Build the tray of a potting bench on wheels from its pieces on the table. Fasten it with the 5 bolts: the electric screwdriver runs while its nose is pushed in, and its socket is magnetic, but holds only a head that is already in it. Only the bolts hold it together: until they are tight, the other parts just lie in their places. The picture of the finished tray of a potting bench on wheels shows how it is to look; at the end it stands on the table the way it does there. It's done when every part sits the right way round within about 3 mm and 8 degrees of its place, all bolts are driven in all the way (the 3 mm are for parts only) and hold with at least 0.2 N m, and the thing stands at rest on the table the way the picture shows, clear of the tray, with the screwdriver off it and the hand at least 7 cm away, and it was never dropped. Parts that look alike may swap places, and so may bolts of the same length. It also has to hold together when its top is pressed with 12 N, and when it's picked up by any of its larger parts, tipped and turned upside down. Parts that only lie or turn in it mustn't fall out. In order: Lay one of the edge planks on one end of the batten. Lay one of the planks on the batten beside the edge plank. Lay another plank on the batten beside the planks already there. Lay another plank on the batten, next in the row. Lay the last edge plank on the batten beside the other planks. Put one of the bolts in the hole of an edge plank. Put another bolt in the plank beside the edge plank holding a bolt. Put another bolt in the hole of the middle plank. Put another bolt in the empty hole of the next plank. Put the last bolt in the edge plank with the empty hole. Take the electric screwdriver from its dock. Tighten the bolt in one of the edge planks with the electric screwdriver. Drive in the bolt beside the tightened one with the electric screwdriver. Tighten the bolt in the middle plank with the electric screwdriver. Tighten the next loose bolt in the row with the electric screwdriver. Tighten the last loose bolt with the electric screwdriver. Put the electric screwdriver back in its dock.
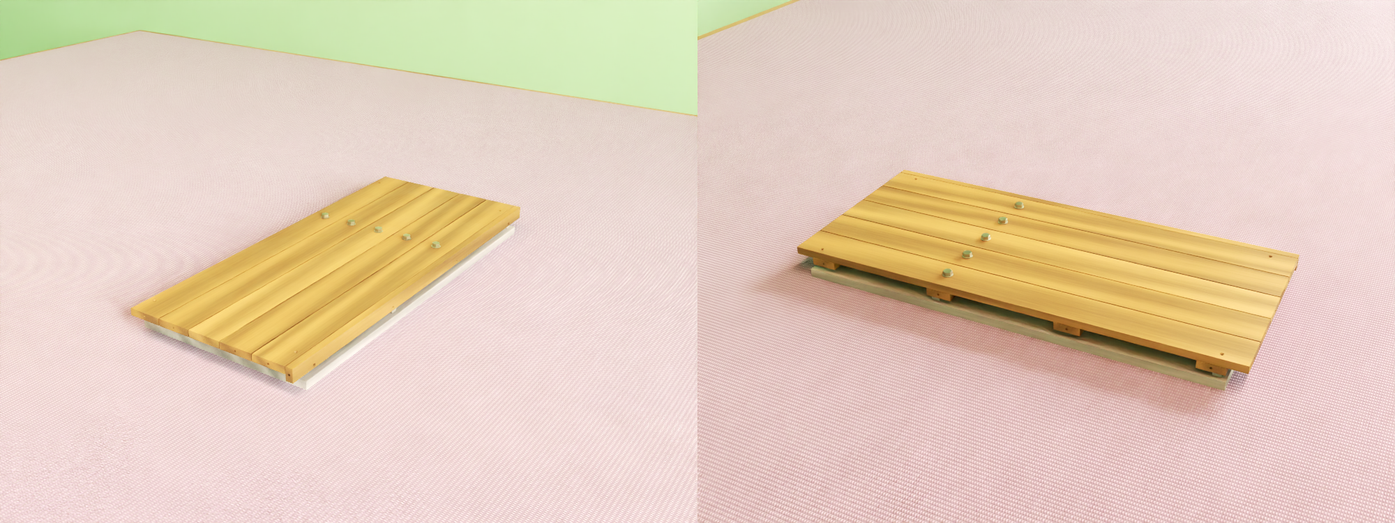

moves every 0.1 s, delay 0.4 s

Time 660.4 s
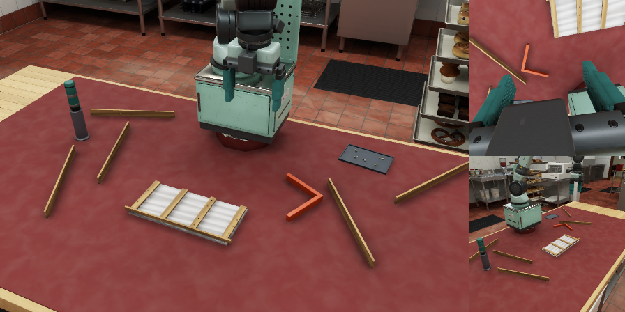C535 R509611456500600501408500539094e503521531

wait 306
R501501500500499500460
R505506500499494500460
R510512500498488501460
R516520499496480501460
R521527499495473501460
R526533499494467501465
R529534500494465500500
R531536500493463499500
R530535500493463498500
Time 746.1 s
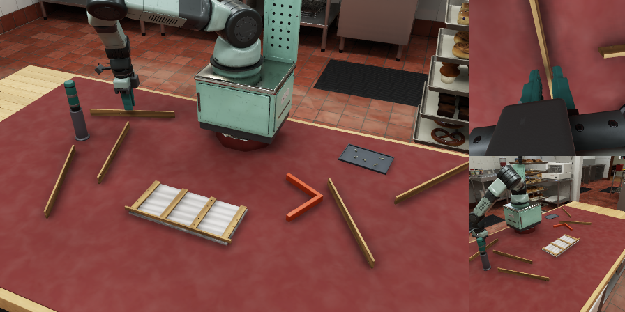C535 R405692595501600507493507401018e419577534

R500505503
R500504504
R500503505
R501502505
R500502504
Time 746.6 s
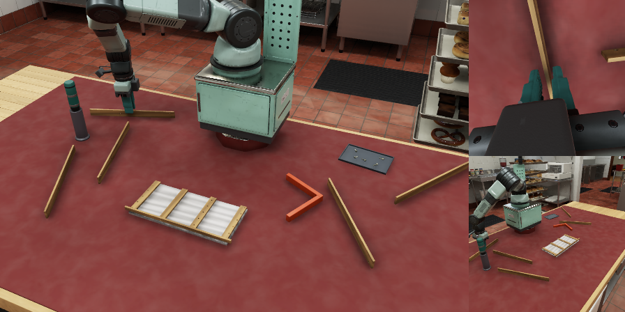C535 R405695595501600507493507401018e418580535

R500503504500500500505
R500504503
R500504501500500500511
R500505500
R500505500500500500506
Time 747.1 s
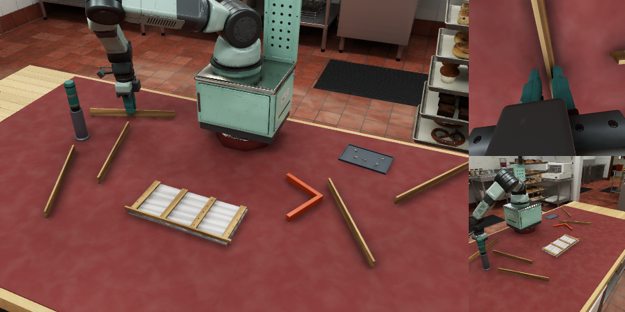C535 R405697598501600507493507401018e417581538

R501504500
R500503500
R500503501
R500503501
R500502501
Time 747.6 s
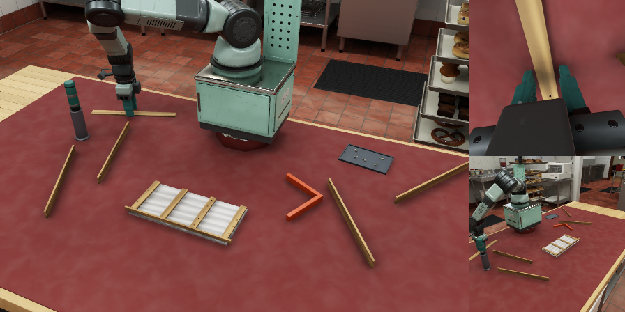C535 R405699598501600507493507401035e416583538

R500500500
hold
hold
hold
hold
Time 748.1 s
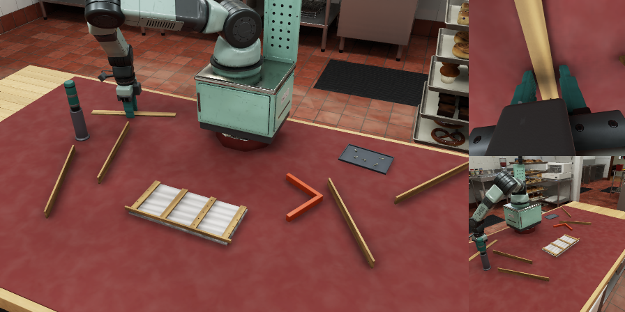C535 R405700599501600507493507401035e416583539

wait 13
R500500500500500500497
hold
hold
hold
hold
hold
hold
R500500501500500500497
hold
R500500500500500500497
hold
R500500499500500500497
R500500500
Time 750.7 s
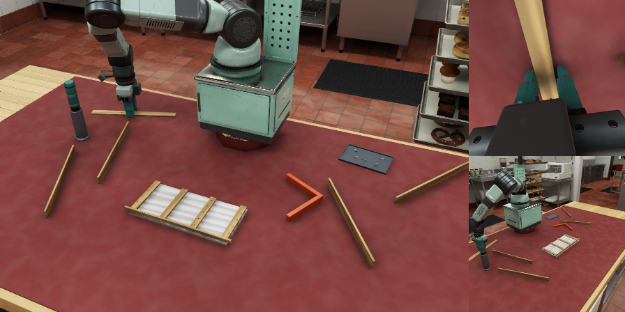C535 R405700599501600507493507401029e415583539

R500500500500500500497
hold
R500500500500500500497
R500500500500500500497
hold
R500500500500500500497
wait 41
R500496500
R500487500
R500477499
R500469498500499500500
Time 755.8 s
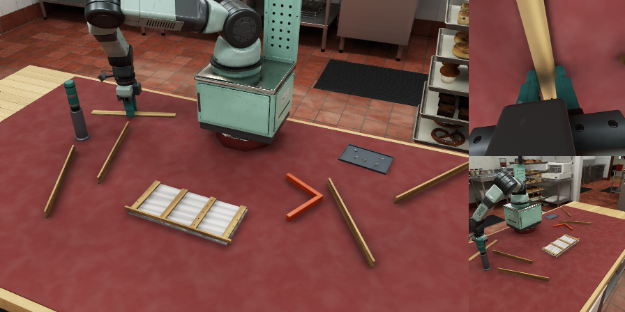C535 R405700599501600507493507401024e416583539

R499462494500497500500
R499454489500494500500
R499451485500492500500e525465479
R499449483500492500500
R498449482500491499500
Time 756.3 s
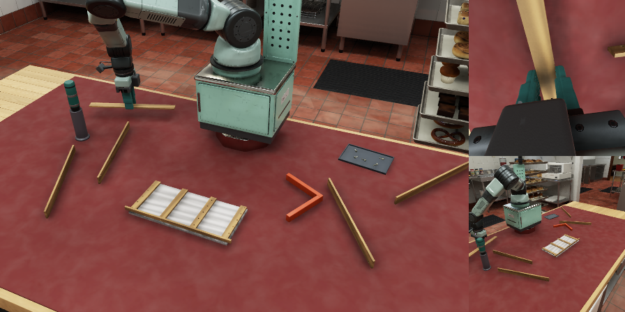C535 R405687597500600507494507400024e420573536

R498449483500491499500
R499450482500490500500
R499450480500490500500
R499450477500488500500
R499451474500487499500e539477485
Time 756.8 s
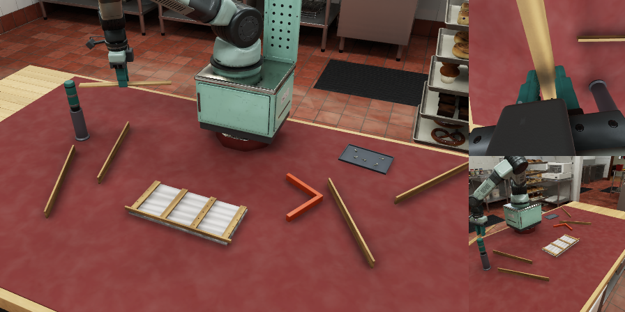C535 R404658588499600507511507401024e435554527

R500455470500485499500
R500458464500481500500
R501465458500478500500
R502476452500475499500
R503487448500473499500
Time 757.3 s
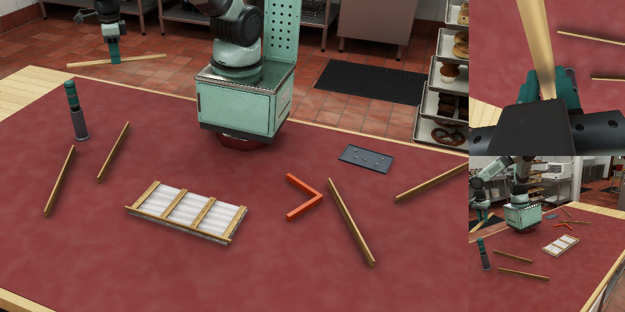C535 R404633575498600507535508406024e455540520

R506495446500471500500
R509499446499471500500
R512500445499471500500
R514500447500471500500
R518500447500470500500e528495499
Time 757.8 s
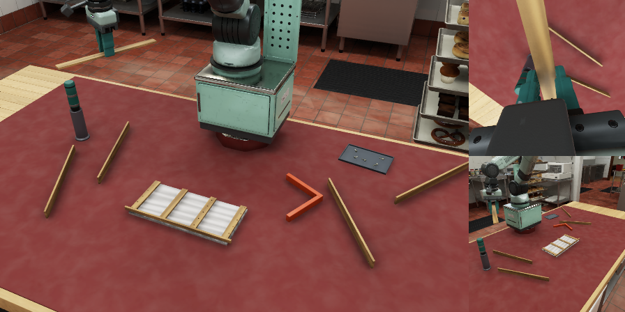C535 R406624552495600506570508429024e476533516

R521500448500470500500
R524500449499471500500
R527500452499472500500
R530500454500471500500
R533500456500471500500
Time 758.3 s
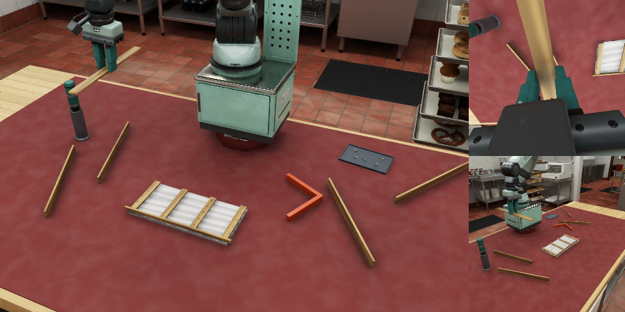C535 R414624524493600503597508475024e491529516

R537500457500470499500
R537501460500471499500
R537506462500472500500
R538513462499473500500
R534522464499476500500
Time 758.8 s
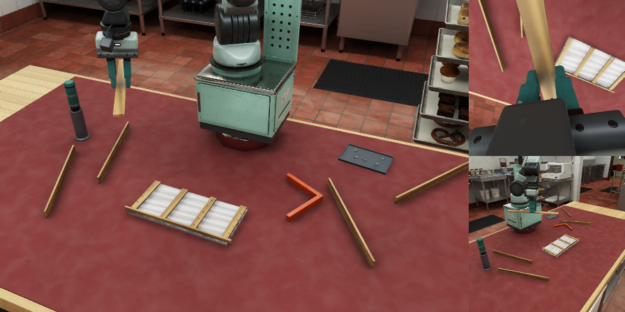C535 R432625499493600498595507532024e503526521

R531530465500478499500
R525537469500481499500
R519542473500485500500
R516546475499487500500
R514547476499489500500
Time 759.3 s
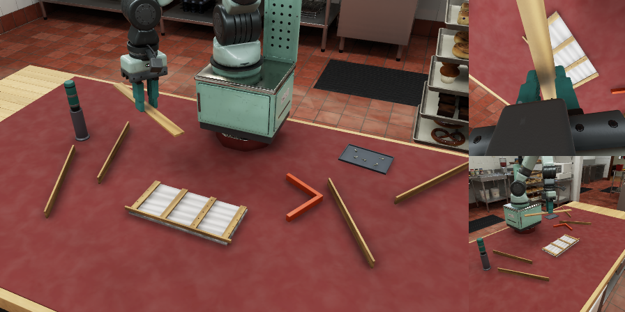C535 R449633481494600496574507567024e508527519

R513549476500490500500
R512548477500491500500e494530468
R512548478499491500500
R511548480499491500500
R509546482499492500500
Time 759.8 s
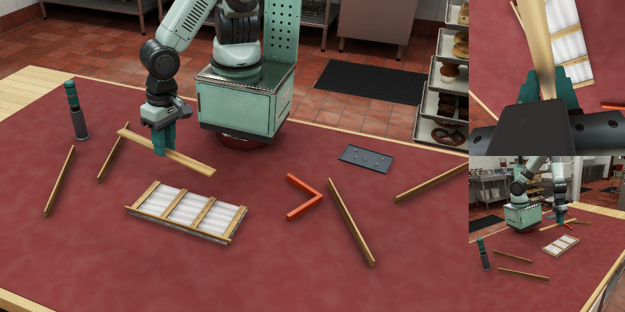C535 R458657468496600495556507583024e506539503

R507543485500494500500
R505538489500496500500
R504533493499497500500
R502525497
R500517500
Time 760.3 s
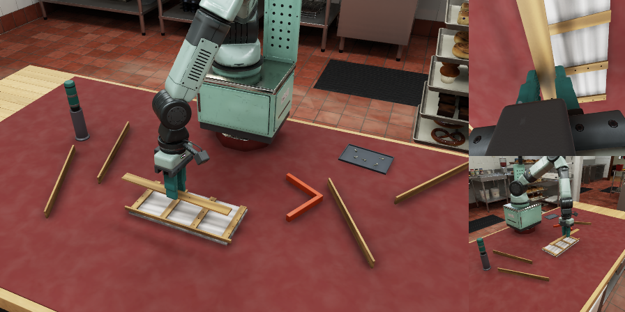C535 R463681458497600494543507590024e501555490

R499507500500500500500
R500502500
hold
hold
hold
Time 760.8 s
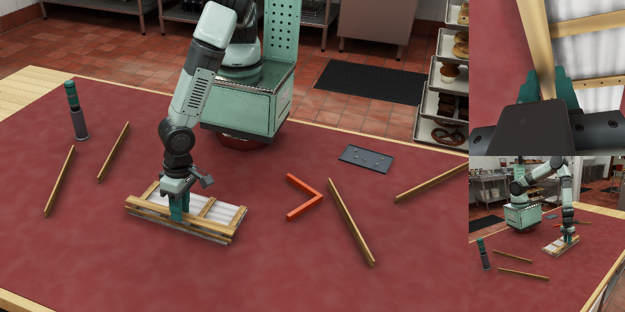C535 R464692456497600493540507591024e497563485

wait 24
R500502502
R499505504
R499506503
R499505501
R500503500
R500503500
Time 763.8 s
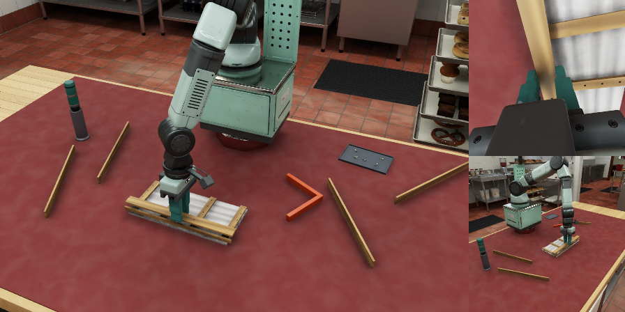C535 R464693457497600494540507591024e496563485

hold
R500502500
R500501499
hold
R500500499
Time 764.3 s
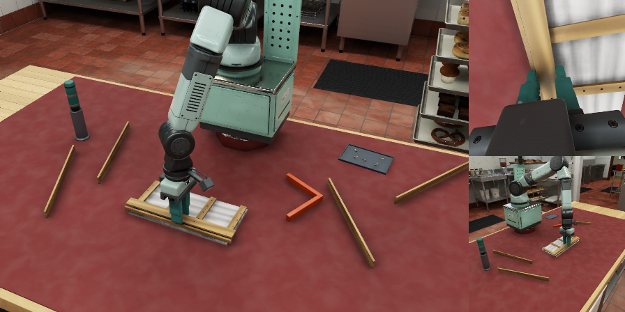C535 R464695457497600494540507591024e495564484

hold
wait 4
Re493498502
hold
R499500499
hold
